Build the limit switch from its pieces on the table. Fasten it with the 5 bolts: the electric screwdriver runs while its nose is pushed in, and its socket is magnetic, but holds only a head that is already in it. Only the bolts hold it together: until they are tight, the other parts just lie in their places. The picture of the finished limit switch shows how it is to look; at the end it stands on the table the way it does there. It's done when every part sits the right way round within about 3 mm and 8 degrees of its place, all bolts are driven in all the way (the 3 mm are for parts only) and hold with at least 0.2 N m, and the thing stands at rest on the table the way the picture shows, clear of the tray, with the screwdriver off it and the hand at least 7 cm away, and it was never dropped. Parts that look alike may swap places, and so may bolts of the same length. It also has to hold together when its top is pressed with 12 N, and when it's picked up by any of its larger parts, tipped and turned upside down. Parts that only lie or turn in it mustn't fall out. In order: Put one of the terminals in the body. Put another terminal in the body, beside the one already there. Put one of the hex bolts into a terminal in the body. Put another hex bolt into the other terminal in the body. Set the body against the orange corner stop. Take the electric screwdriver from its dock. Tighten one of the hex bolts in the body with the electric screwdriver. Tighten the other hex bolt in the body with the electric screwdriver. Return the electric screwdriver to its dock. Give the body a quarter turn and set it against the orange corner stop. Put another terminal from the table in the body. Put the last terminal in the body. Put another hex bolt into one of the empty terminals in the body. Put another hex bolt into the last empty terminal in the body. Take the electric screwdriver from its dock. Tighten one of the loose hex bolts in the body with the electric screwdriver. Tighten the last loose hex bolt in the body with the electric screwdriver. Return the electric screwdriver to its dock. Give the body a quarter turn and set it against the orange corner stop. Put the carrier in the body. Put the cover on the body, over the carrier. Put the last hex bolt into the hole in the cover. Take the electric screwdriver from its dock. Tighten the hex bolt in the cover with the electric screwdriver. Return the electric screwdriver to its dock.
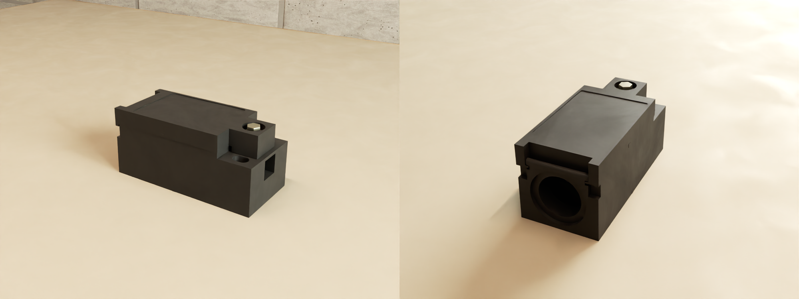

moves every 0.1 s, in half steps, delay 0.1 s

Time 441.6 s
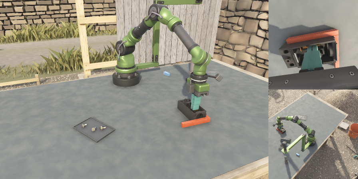C525 R565616442501600501531500405003e527520499

hold
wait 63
R500488500
R500474500
R497460500500502500500
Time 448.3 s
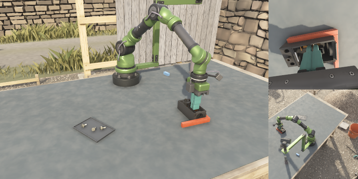C525 R565614442501600501531500405004e527520499

R492454496500506500520
R467456489500516500500
R438464479500528500500
R416474474500538500500
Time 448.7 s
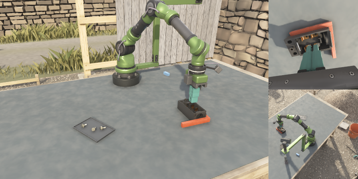C525 R559605440501600500522500403004e524516501

R406486472501542502500
R402492470501548502500
R403494472500552500500
R403496472500556500500
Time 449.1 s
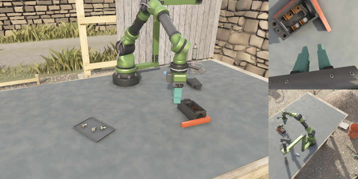C525 R539602434501600501489501401024e517512501

R402500470501558502500
R401502469501560502500
R402504470500562500500
R403504472498564501500
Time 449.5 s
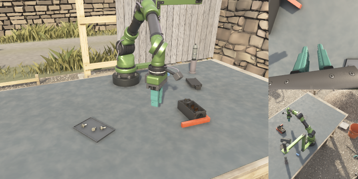C525 R518602428501600501447501415024e512511498

R404506473500564503500
R404508473501562502500
R404510473500562500500
R404514473498560501500
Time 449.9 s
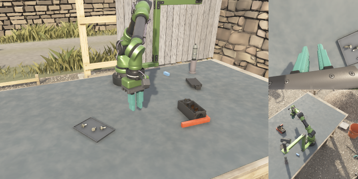C525 R497603422500600501414501449024e508514493

R405514470498556501500
R403514469500554500500
R403516469500552500500
R409520472498546501500
